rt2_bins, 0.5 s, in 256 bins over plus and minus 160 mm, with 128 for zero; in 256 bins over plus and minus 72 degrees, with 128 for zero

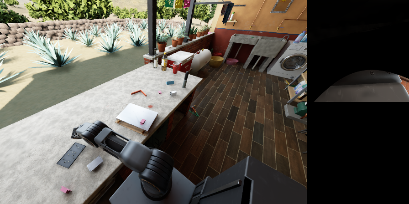R 520 6 38, -59 -73 -35, 78 -63 0, 17. Base. Head -50 42. Camera -6 102 733, 48 -57 -67, -77 -64 0

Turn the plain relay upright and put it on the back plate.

0 127 126 140 140 118 127 255 128 128 128 128 128
